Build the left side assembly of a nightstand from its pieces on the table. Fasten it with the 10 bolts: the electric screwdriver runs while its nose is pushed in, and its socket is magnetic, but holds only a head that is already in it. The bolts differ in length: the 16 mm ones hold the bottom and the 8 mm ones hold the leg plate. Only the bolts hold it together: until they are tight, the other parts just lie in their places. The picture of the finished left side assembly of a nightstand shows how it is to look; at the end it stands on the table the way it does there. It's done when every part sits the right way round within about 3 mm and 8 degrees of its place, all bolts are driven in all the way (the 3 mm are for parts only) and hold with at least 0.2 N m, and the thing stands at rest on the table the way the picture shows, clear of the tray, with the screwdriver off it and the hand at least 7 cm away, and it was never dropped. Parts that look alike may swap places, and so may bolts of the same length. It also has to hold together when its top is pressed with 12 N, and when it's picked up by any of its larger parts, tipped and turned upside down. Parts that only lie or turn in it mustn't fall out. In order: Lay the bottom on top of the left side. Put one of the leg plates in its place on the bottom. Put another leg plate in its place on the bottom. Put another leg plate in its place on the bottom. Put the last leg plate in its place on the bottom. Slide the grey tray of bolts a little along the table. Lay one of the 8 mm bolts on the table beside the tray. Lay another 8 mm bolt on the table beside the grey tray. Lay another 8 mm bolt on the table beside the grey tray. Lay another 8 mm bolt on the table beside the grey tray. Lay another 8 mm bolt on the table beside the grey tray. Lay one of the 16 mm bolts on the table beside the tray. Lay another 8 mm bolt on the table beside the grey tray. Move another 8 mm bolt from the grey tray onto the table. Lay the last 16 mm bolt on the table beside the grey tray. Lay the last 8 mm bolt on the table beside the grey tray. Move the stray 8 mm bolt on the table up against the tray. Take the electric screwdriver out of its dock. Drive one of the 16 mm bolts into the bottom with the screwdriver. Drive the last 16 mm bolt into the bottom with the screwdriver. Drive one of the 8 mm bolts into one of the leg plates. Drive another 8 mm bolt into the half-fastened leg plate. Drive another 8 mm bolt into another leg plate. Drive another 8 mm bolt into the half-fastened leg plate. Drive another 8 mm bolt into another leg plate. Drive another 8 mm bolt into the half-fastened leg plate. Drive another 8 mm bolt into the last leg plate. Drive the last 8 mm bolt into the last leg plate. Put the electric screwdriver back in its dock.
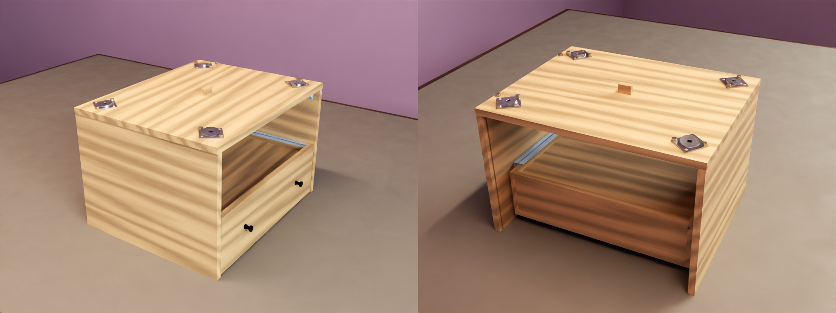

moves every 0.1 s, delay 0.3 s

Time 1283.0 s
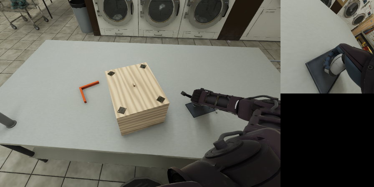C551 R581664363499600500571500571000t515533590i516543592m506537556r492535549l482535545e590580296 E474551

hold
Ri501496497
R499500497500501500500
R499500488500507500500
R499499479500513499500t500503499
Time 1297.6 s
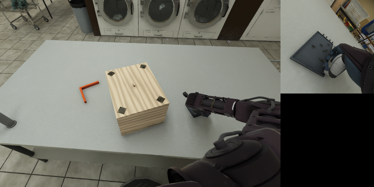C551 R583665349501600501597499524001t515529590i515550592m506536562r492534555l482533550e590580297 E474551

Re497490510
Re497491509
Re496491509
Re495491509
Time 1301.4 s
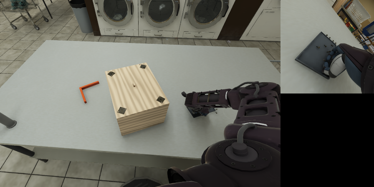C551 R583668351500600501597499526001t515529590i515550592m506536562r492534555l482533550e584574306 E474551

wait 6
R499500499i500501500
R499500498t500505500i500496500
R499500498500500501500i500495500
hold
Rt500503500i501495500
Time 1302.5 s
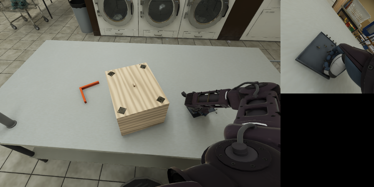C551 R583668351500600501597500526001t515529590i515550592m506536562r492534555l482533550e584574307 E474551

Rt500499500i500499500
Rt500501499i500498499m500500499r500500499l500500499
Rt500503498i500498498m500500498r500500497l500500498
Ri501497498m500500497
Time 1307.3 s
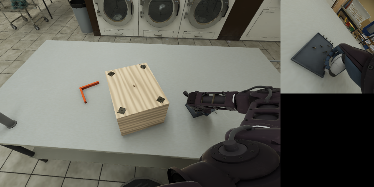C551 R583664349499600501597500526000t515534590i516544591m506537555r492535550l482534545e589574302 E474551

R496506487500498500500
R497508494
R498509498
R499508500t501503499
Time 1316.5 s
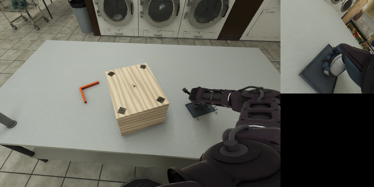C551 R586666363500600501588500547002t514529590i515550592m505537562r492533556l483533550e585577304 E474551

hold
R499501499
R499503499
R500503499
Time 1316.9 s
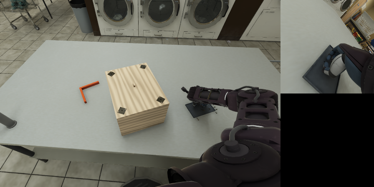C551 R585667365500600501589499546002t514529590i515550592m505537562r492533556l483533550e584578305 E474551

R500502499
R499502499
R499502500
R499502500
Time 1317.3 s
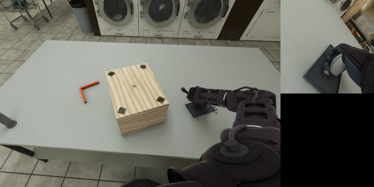C551 R585668364500600501589499545002t514529590i515550592m505537562r492533556l483533550e583579305 E474551

R499499499
hold
hold
hold
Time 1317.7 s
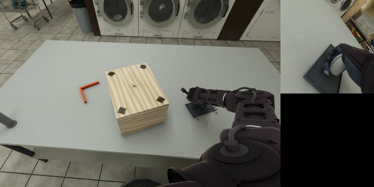C551 R585669365500600501589499545001t514529590i515550591m505537562r492533556l483533550e583580305 E474551

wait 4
R499500500500500501500
Rt500505500i500496500
hold
Ri500496500
Rt500503500i500496500
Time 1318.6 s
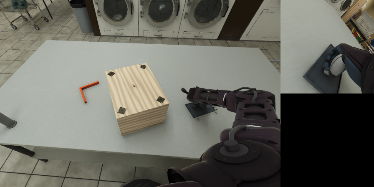C551 R585669364500600501589500546002t514529590i515550591m505537562r492533556l483533550e583580305 E474551

Rt500503500i500496500
Rt500499500i500501500
Rt500501499i500498499m500500499r499500499l500500499
Rt501502498i501497498m500500497r500500498l500500498
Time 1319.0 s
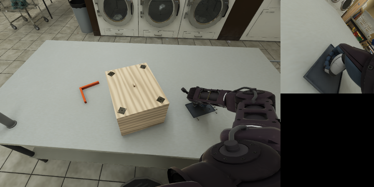C551 R585669365499600501589500546000t515534590i516545591m506537562r492533556l483533550e583580305 E474551

Rr500500497
Rm500500497l500500498
Rm500500497r500500498l500500498
Rr500500498
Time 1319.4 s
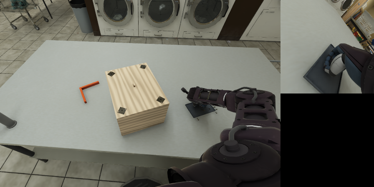C551 R585669365499600501589500546000t515534590i516545591m506537561r492533555l482533549e583580305 E474551

Rm500500498l500501498
Rm500500498r500501498e502513490
hold
R501499498l500501499
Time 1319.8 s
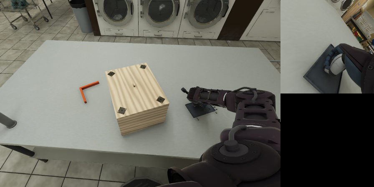C551 R585669365499600501589500546000t515534590i516545591m506537557r492533551l482533547e583580305 E474551

R500496500t500503499r499501499
R500494499
R500493498
R501492496
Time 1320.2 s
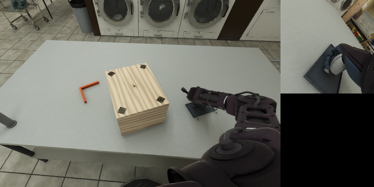C551 R585668365499600501589500546000t515534590i516545591m506537555r492534550l482534545e583582302 E474551

R503492494
R503494494
R501497496
hold
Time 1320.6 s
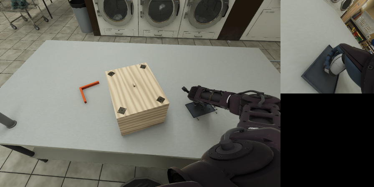C551 R585665364500600501589500545000t515534590i516545591m506537555r491535549l482535545e585580302 E474551

hold
hold
hold
hold
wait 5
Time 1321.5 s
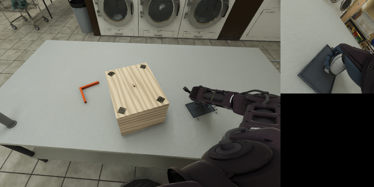C551 R586664362499600501589500546000t515534590i516545591m506537555r491535549l482535545e587579301 E474551

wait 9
Rt500502499
hold
hold
hold
R499499493500502500500
R499499482500505500500
R499499475500506500500
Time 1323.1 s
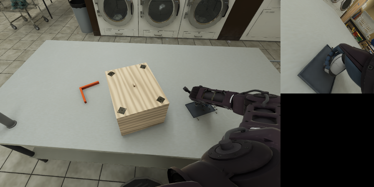C551 R586664362499600501589500546000t515534590i516545591m506537555r491535549l482535545e587579301 E474551

R499499473500507500500
R500499473499507499500
R500499473499507499500i500497498
R499502478500506500500
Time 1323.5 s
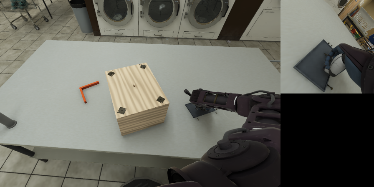C551 R586664355499600501592500539000t515534590i516545591m506537555r491535549l482535545e589577299 E474551

R500505486
R500507493
R499508498499501500500
R499507500
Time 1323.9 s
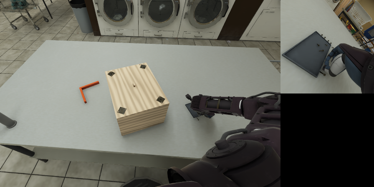C551 R586665345500600501595500531000t515534590i516545591m506537555r491535549l482535545e592575297 E474551

R499506500
R499504499
hold
hold
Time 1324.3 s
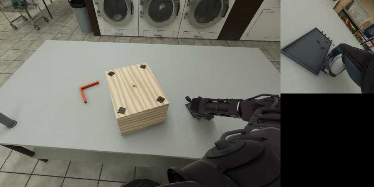C551 R586668344500600501595500530000t515534590i516545591m506537555r491535549l482535545e592577296 E474551

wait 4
Rt500501500i500499500
Rt500499500i500501500
Rt500497500i500502500
Ri500502500
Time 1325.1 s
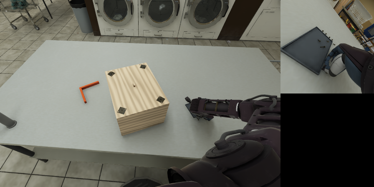C551 R586669344500600501595500530000t515534590i516545591m506537555r491535549l482535545e591577296 E474551

Rt500499500i500502500m500500501r500500501l500500501
hold
Rm500500502r500500501
Rr500500501
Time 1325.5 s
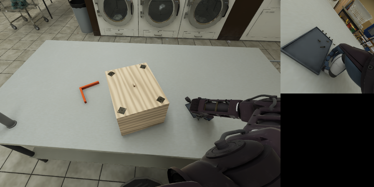C551 R586669344500600501595500530000t515531590i516547591m506537556r491535550l482535545e591577296 E474551

hold
Rl500499501
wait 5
R499497500t500499500i500501500
R499492500
R502489499500503503500t500498500i499502500m500500502r500500501l501500501
R506491497500510507500t500498500m500500503r500499503
R510494498499517511500m500500504l500500501
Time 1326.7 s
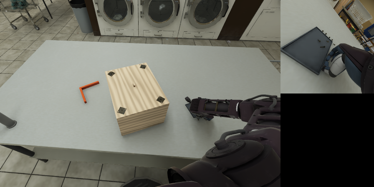C551 R586668344500600501595500530000t515532590i516548591m506537557r491535551l481534547e591577296 E474551

R513496502498522513500m500500502r500499503l500500501
R513496515499521506500m500500502l500500501
R508497533499515495500l500500501
R503499539499508488500l500500501
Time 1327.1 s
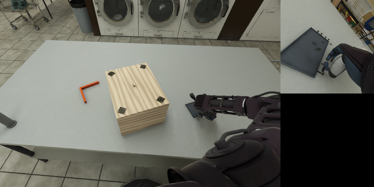C551 R588665344491600501598509517001t515529590i515550591m506536560r491534553l482534548e594573296 E474551

R500503532499503488500l501499502
R499504520499500491500
R499503508500499495500
hold
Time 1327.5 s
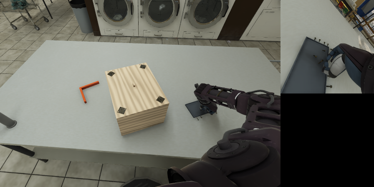C551 R593664355492600501600508494001t515529590i515550591m506536562r491533555l482533549e586579301 E474551

hold
hold
hold
hold
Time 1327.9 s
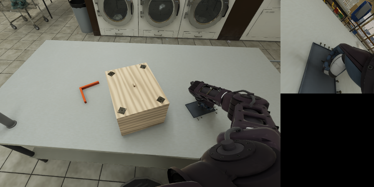C551 R593666360500600501600500494001t515529590i515550591m506536562r491533555l482533550e580584304 E474551

hold
Re499495504
Re499490507
Re498489509
Re498490508
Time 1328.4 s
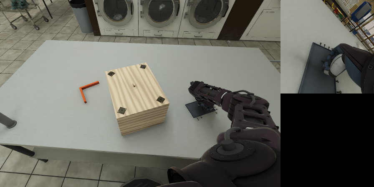C551 R593666360501600501600500494001t515529590i515550591m506536562r491533555l482532550e580584304 E474551

Re497490508
Re497490508
Re496491508
Re496491508
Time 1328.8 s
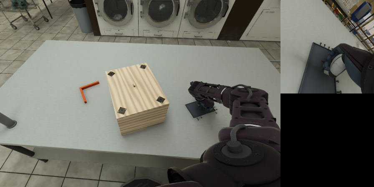C551 R593666360501600501600499494001t515529590i515550591m506536562r491533555l482532550e580580307 E474551

Re495491508
Re495493507
hold
hold
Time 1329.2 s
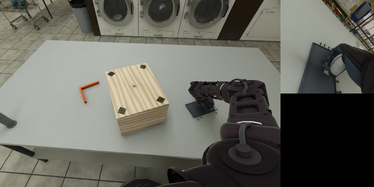C551 R593666360501600501600499494001t515529590i515550591m506536562r491533555l482532550e578576311 E474551

hold
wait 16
R499500501500498500500
R499500503500496500500
R499501504500496500500
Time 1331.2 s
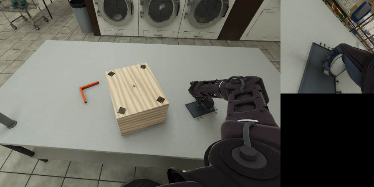C551 R593666360501600501600500494001t515529590i515550591m506536562r491533555l482532550e577574313 E474551

R499501503500496500500
R499502501
R499502499
R499502499
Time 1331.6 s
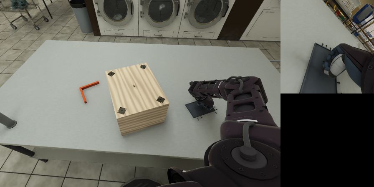C551 R593666361500600501600500499001t515529590i515550591m506536562r491533555l482532550e577575313 E474551

R499502499
R499502499
R499502499
R499502499
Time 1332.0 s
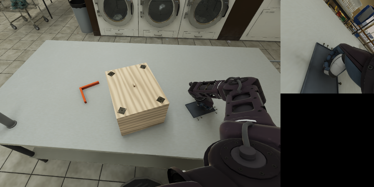C551 R593668362500600501600500501001t515529590i515550591m506536562r491533555l482532550e576575313 E474551

R500502499
R499499499
Ri500501501
hold
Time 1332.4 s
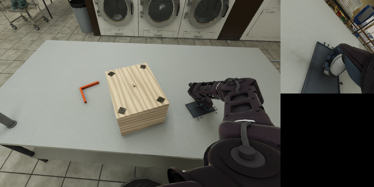C551 R593669362500600501600500501001t515529590i515550591m506536562r491533555l482532550e575576313 E474551

R500499499
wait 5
R499500499
Rt500504500i500495500
R499500500
Rt500504500
Rt500503500i501496500
